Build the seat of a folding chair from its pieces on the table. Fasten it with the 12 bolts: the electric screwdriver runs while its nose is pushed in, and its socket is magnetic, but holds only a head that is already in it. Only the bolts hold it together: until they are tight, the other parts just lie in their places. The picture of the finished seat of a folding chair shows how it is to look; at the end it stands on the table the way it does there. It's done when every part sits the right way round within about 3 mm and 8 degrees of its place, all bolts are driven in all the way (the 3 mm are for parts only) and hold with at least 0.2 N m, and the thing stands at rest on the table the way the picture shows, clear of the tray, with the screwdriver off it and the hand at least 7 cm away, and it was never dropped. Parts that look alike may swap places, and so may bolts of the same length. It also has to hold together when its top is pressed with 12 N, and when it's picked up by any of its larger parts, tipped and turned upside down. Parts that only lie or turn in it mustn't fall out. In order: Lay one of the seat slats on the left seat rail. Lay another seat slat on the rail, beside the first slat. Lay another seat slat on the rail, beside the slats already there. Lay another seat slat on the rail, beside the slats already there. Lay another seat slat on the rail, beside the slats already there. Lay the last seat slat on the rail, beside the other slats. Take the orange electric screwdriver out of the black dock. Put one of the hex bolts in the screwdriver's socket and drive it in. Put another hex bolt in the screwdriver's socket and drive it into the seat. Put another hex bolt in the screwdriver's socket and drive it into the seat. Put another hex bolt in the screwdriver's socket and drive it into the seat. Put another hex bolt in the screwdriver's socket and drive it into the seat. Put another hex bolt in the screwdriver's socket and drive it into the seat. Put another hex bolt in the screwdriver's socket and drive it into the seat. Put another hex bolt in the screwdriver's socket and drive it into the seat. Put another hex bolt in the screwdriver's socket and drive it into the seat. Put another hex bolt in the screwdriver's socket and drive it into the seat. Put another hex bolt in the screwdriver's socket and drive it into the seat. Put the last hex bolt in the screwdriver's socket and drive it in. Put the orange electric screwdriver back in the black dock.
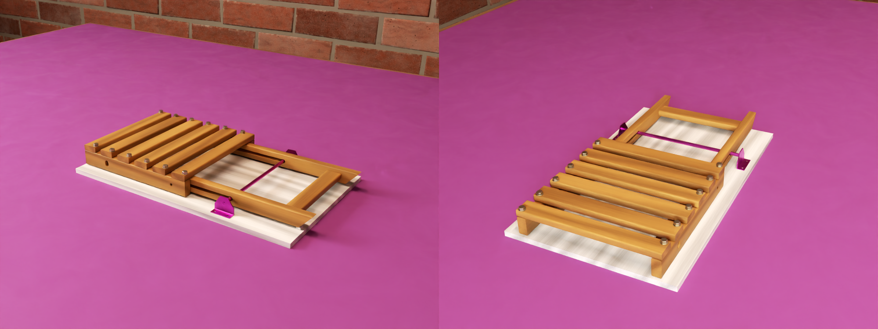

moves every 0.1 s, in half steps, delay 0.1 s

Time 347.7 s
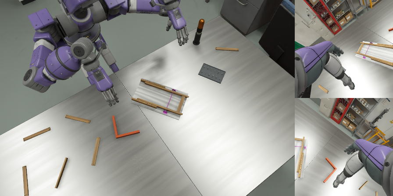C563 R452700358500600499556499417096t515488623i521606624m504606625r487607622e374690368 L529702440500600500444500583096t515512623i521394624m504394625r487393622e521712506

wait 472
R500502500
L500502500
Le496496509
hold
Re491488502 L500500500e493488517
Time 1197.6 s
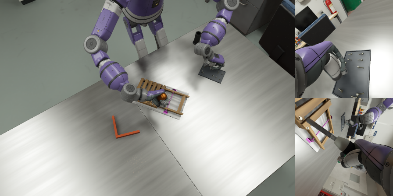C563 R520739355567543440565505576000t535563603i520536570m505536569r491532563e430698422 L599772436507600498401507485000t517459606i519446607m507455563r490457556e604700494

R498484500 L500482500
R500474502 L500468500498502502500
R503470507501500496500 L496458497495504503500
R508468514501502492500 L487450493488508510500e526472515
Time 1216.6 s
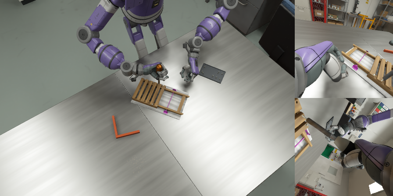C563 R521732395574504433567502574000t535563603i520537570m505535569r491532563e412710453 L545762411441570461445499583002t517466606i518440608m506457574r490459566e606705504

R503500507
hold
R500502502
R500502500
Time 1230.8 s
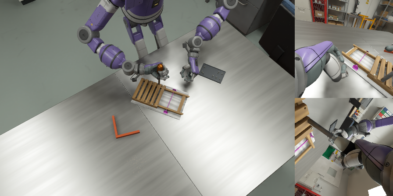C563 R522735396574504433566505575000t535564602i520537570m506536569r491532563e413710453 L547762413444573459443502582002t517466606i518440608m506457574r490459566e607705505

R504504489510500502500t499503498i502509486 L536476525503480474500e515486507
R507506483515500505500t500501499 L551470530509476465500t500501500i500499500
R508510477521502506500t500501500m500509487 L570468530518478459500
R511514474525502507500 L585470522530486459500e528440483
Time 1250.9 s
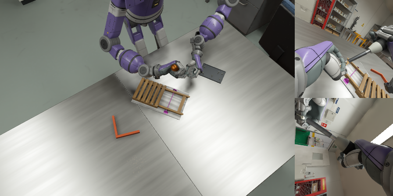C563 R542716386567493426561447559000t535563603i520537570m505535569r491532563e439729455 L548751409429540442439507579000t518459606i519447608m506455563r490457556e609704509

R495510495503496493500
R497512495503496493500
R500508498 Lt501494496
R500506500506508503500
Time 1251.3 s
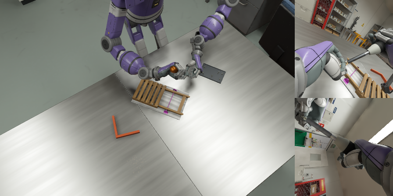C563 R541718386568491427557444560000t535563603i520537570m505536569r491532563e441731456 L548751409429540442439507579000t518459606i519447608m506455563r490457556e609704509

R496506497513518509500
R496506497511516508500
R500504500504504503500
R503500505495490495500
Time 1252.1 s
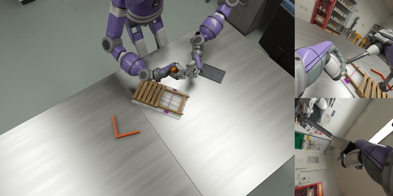C563 R543718387574485434550445568000t535563603i520536569m506535569r491532563e442730453 L549751409429540442439507579000t517459606i519447608m506455563r490457556e609704509

R500500498504506503500
R497504493513518509500r499512491
R493508493518526512500
R491508494516524511500i501509486m500510488
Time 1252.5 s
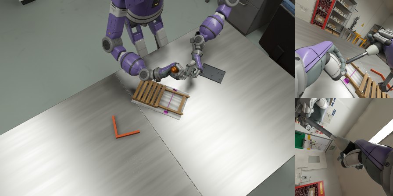C563 R542719386567493426559444558000t535563603i520536569m506535569r491532563e441731456 L549750409429540442439507579000t517459606i519447608m506455563r490457556e609704509

R493506497509516506500
R498500502500500500500
R505496505491486494500
R507494505491484492500
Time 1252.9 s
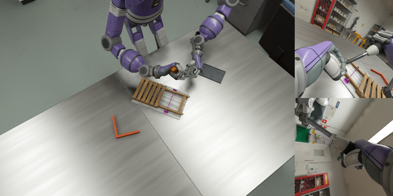C563 R542720386567493426559444558000t535563603i520536570m506536569r491532563e441731457 L548750409429540442439507579000t517459606i519447608m506455563r490457556e609704509

Rm499510488
R500496500500498500500
hold
R500498500
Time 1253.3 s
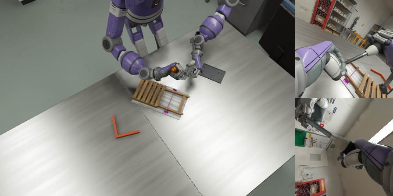C563 R542719386568491427557444560000t535563603i520536570m505536569r491532563e441731456 L548750409429540442439507579000t518459606i519447608m506455563r490457556e609704509

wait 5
Rr498512490
Rm500509487
hold
hold
hold
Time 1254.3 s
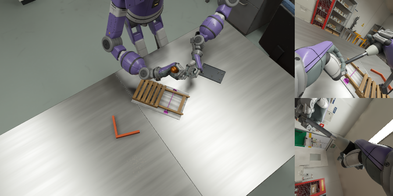C563 R542719386568491427557444560000t535563603i520536570m505535569r491532563e441731456 L549750409429540442439507579000t518459606i519447608m506455563r490457556e609704509

hold
Rr499512490
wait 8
Ri501509487
hold
Rr499512491
Rm501510488
hold
hold
hold
Li501504498
Rm500510488
hold
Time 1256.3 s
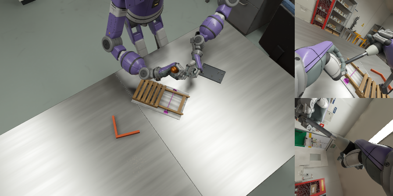C563 R542719386568491427557444560000t535563603i520537570m506536569r491532563e441731456 L549750409429540442439507579000t518459606i519447608m506455563r490457556e609704509

hold
hold
Rm499509488
Rr499512490
hold
hold
hold
hold
hold
Rm500509487 Lt501494496
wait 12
Ri502509486
hold
hold
hold
hold
hold
hold
hold
hold
hold
Rm501510488
hold
Ri501509487
hold
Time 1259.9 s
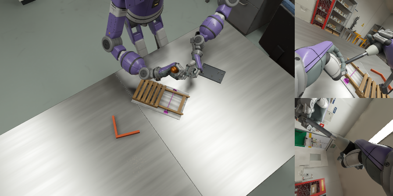C563 R542719386568491427557444560000t535563603i520537570m506536569r491532563e441731456 L549750409429540442439507579000t518459606i519447608m506455563r490457556e609704509

hold
Rm500510488
hold
hold
Rm499509487
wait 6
L500502500t501496498i500503499
Lt500499500i500501500
L500500500t500501500i500499500
L502498502t500502500i500498500
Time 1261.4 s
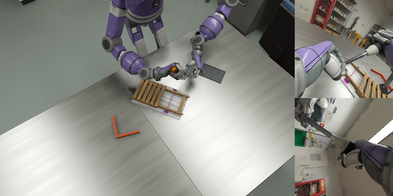C563 R542719386568491427557444560000t535563603i520536570m505535569r491532563e441731456 L549751409429540442439507579000t518459606i519447608m506455563r490457556e609704509

R498496500 L505496505t500501500i500499500
R496494497 L510494510t500502500i500498500m500501502r500501502
R493490495m500510488 L514490513t499505500i499496500m500501506r500501505
R491484494 L517490516i499495500m500502507r500501505
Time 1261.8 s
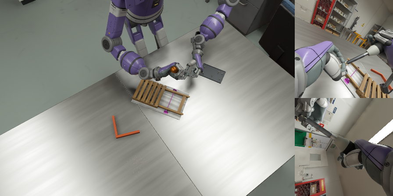C563 R541718386568491427557444560000t535563603i520537570m505535569r491532563e441730456 L550749411429540442439507579000t518462606i519444608m506456565r490458558e611703511

R491482494 L518490514m500501507r500501506
R493486495 L513494509500500502500m500500505r500501505
R494490497 L505496505t500501500r500501504
R496494497i501509486 Lm500500502
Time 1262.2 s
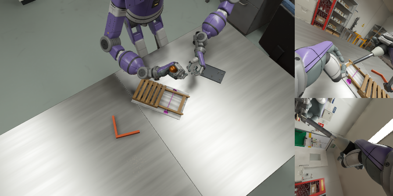C563 R540716385568491427557444560000t535563603i520537570m505536569r491532563e439729454 L553748413429540442439506579002t517465606i518440608m507457572r490459564e612702514

Lm500500502
R500498500
hold
hold
hold
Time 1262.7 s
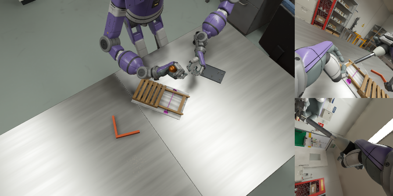C563 R539715384568491427557444560000t535563603i520536570m505536569r491532563e439729454 L553748413429540442439506579003t517466606i518440608m507457574r490460566e612702514

hold
hold
hold
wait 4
R494500499497500504500 L500492498494502499500
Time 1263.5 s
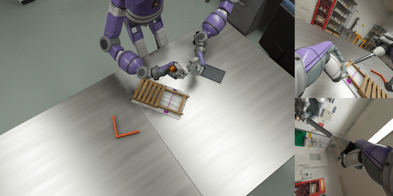C563 R539715384568491427557444560000t535563603i520536570m505536569r491532563e439729454 L553748413429540442439506579003t517466606i518440608m507457574r490460566e612702514

R488500498495500507500 L503482494488504498500
R477498494487500514500 L501472486480512496500
R466498487482498521500 L496462479477522494500
R454498483474498528500m501509487 L486464477478532488500e491508492
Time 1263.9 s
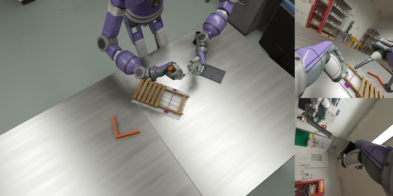C563 R534715383569491429562458566000t535563603i520536570m505536569r491532563e433726452 L552741410424534445449520584003t517466606i518440608m507457574r490460566e611704516

R450498484472498531500 L479470474483538481500e503482464
R446500484469498533500 L464486473495542475500
R443504481467498534500 L450506476508546469500
R437506480465500536500 L443524479520544461500
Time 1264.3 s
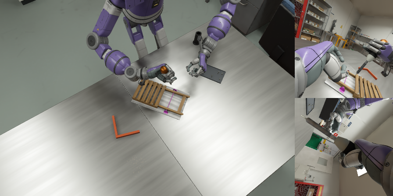C563 R524716380572491431568485572000t535563603i520536570m506535569r491532563e421715447 L545740406418545465477528593003t517466606i518440608m507457574r490460566e612696503

R437514480466500538500m500509487 L440542483527536454500
R444520483469498535500 L441554489531522453500
R454522483474498528500 L451556493531508455500e460544474
R464528487479500523500 L460558496531494457500e456578498
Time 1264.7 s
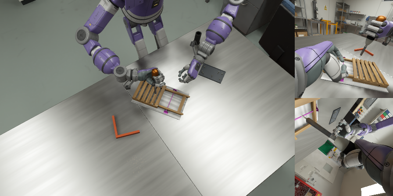C563 R511720376574493434566521572000t535563603i520536570m506535569r491532563e412705445 L533753404436576493501509600003t517466606i518440608m507457574r490460566e606690488

R473530491486500518500m499510487 L474552495524476460500
R483534495492500511500 L484544497517468465500
R493530497 L494532497509468473500
R500524500 L500518498505474483500
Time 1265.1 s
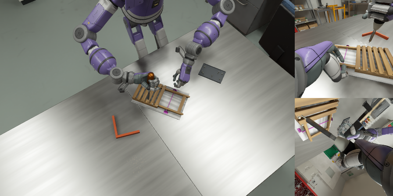C563 R508726375575494434565529571000t535563603i520536570m505535569r491532563e412704446 L531761404454589493484500599003t517466606i518440608m507457574r490460566e596704489

R502514500 L500510500502484490500
R500508500
R500504500502500502500
L500500502
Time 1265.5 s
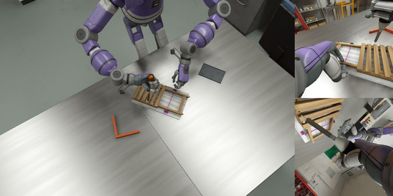C563 R508729375575494434565529571000t535563603i520536570m505535569r491532563e413706446 L531762403459591490477500597003t517466606i518440608m507457574r490460566e594707489

hold
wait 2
Rm500510488
hold
hold
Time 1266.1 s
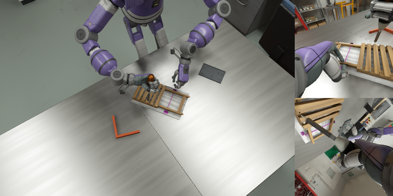C563 R509729375575494434565529571000t535563603i520537570m505536569r491532563e413705446 L531762404459591490477500597003t517466606i518440608m507457574r490460566e594707489

hold
Rr498511490
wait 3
Ri502509486
hold
R500500498r499512490
R502504498500500502500
R504508499
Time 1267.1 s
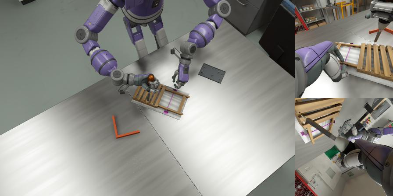C563 R509729375575494434565529571000t535563603i520536570m505536569r491532563e413706446 L531762404459591490477500597003t517466606i518440608m507457574r490460566e594707489

R502510500502500502500
R500508500r499512490
hold
R500502500
